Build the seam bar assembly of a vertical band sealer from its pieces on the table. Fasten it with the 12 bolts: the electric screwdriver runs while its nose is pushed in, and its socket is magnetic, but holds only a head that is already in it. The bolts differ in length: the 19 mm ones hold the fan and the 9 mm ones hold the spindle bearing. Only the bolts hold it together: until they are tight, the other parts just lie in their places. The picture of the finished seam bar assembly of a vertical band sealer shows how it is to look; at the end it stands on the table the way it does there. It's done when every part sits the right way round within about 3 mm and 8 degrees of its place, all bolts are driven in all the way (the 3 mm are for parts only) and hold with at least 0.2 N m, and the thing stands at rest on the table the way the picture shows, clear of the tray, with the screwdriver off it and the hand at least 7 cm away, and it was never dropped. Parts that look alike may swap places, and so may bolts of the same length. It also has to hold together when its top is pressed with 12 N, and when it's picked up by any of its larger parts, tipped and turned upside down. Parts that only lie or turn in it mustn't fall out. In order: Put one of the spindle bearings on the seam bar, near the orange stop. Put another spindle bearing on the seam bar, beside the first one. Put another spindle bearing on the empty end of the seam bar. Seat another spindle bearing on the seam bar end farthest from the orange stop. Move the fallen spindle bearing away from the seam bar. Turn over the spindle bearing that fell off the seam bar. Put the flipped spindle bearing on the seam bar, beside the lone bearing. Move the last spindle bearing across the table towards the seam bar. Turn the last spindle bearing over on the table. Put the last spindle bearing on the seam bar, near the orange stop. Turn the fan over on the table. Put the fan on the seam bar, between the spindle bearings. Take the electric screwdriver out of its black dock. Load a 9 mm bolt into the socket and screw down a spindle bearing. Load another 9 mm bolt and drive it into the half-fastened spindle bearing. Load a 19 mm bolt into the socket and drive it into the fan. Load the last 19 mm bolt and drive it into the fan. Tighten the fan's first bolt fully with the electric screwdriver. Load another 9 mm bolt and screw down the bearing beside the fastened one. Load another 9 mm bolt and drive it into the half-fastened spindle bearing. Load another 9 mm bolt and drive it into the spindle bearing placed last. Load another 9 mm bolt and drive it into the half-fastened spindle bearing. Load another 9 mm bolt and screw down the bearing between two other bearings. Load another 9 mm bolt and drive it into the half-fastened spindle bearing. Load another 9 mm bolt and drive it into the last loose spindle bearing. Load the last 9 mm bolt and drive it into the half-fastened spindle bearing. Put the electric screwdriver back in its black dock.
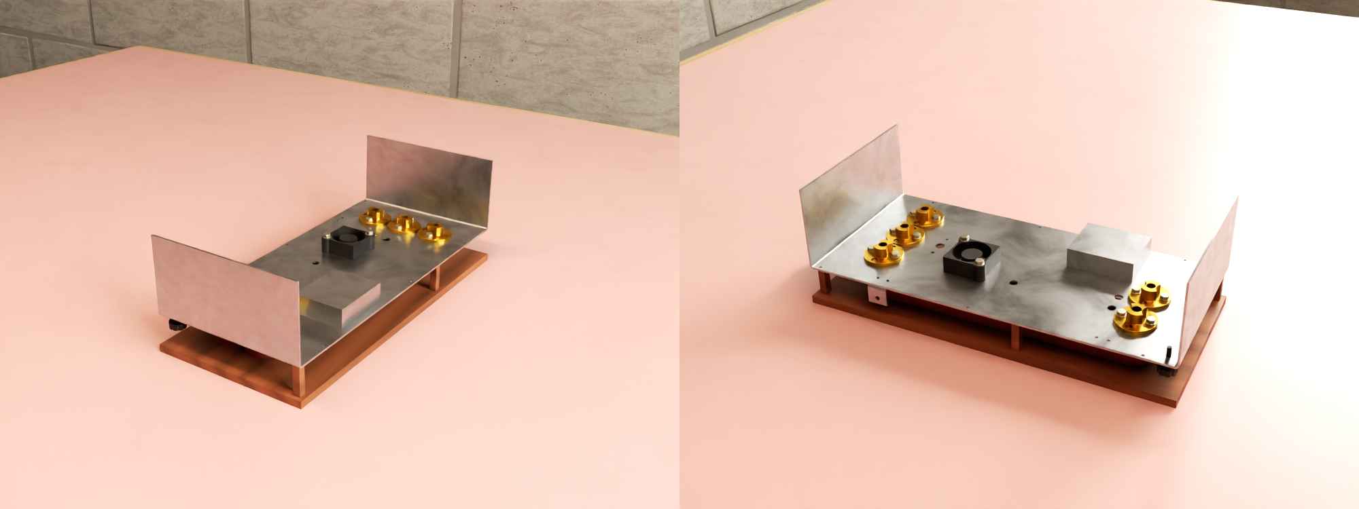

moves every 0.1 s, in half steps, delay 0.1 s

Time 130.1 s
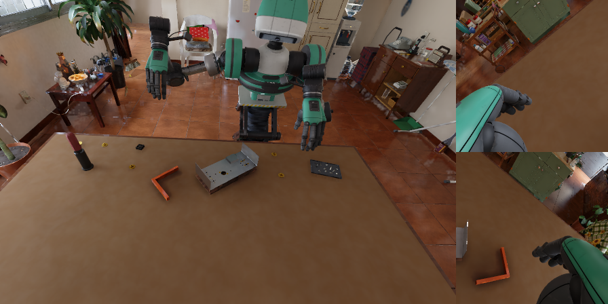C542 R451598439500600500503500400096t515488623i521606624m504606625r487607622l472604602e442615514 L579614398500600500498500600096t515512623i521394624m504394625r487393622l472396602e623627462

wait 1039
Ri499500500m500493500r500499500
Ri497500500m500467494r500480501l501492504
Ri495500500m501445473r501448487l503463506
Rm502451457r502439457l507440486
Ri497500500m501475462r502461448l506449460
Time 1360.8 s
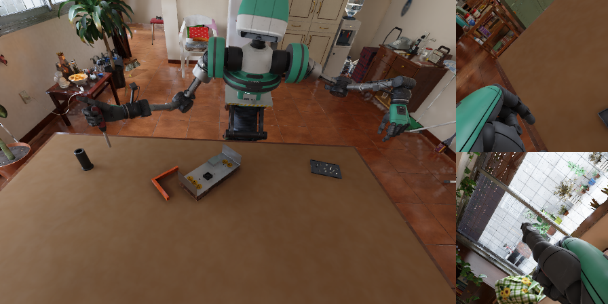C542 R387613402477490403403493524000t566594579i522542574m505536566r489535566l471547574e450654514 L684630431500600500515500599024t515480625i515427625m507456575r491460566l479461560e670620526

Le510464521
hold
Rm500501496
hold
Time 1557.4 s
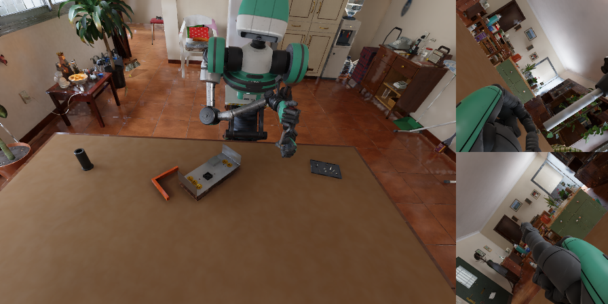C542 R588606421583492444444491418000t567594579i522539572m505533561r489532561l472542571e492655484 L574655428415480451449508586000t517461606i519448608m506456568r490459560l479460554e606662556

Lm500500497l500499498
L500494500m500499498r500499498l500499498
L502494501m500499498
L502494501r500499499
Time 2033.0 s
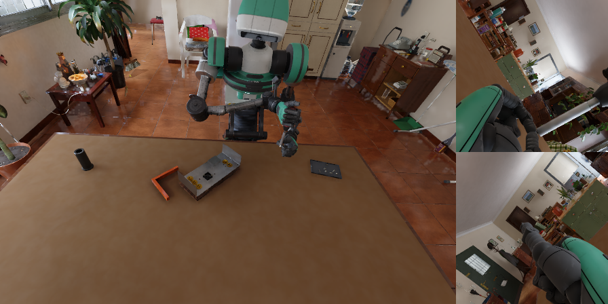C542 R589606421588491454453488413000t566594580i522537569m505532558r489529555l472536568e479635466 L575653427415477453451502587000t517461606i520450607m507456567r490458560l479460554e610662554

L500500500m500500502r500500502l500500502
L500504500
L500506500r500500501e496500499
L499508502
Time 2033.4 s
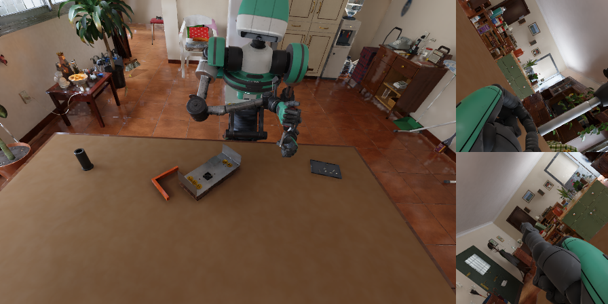C542 R590606421588491454453488413000t566594580i522537569m505532558r489529555l472536568e478635466 L575653427415477453451502587000t517461606i519450607m506456570r490459562l479460556e610662554

L499508502m500500501
L500510500
L500506500
hold
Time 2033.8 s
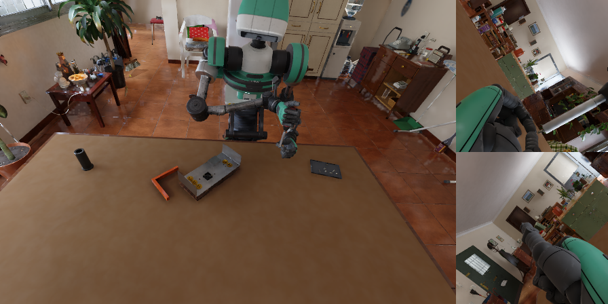C542 R589606421588491454453488413000t566594580i522537569m505532558r489529555l472536568e478635466 L574655427415477453451502587000t517460606i519450607m506457570r490459562l479460557e608662554

hold
hold
hold
hold
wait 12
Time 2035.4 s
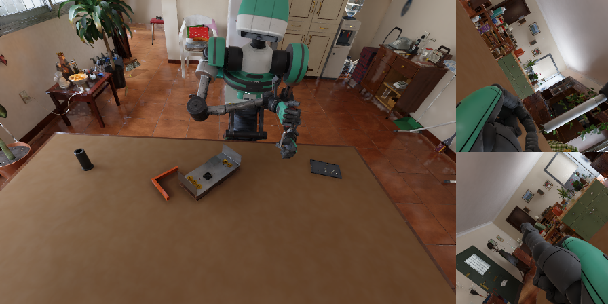C542 R589606421588491454453488413000t566594580i522537569m505532558r489529555l472536568e479635466 L574656427415477453451502587000t517460606i519450607m506457570r490459562l479460557e608662554

hold
hold
hold
hold
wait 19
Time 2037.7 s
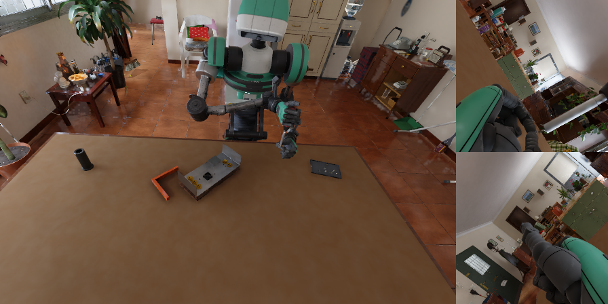C542 R589606421588491454453488413000t566594580i522537569m505532558r489529555l472536568e479635466 L574656427415477453451502587000t517460606i519450607m506457570r490459562l479460557e608662554

hold
hold
hold
hold
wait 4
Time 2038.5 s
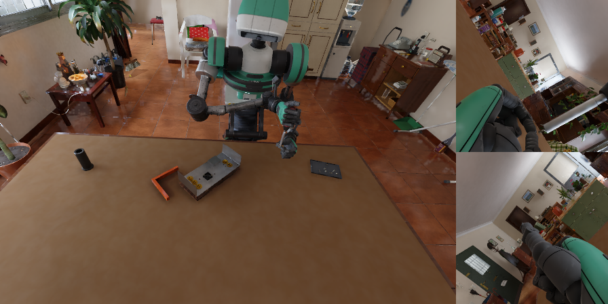C542 R589606421588491454453488413000t566594580i522537569m505532558r489529555l472536568e479635466 L574656427415477453451502587000t517460606i519450607m506457570r490459562l479460557e608662554

hold
hold
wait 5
Lt501500500i500499500m500500501r500500501l500500501
Lt500502500i499495500m500500502r500500502
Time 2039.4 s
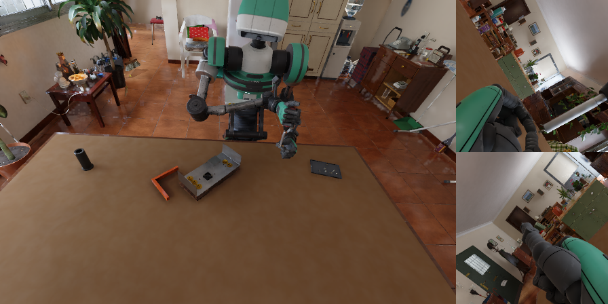C542 R589606421588491454453488413000t566594580i522537569m505532558r489529555l472536568e479635466 L574656427415477453451502587000t517460606i519450607m506457571r490459562l479460557e608662554

Lt500504500i499492500m500500502l500500502
Lt500504500m500500502r500500502
Lm500500502r500501502l500501502
hold
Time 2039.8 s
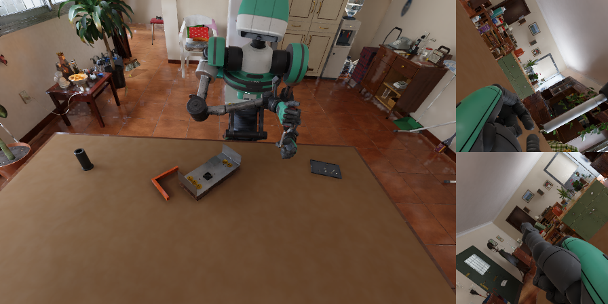C542 R589606421588491454453488413000t566594580i522537569m505532558r489529555l472536568e479635466 L574656427415477453451502587000t518465606i519442607m506457574r490459565l478461559e608662554

R500496500
R501492503
R501486503
R500482500
R480486501 L487500494499508494500
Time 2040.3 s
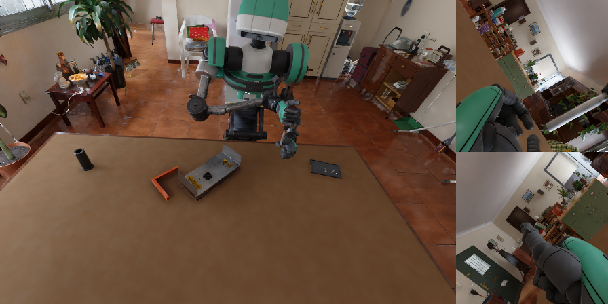C542 R590605422588491454453488413000t566594580i522537569m505532558r489529555l472536568e479634465 L574656427415477453451502587001t518465606i518441607m506457574r490460566l478461560e608662554

R455494503e452494507 L474500488499520487500e563504463
R425504505 L465500484498528482500
R408506504 L466502482499528480500
R400512503e396486541 L465502484498528482500
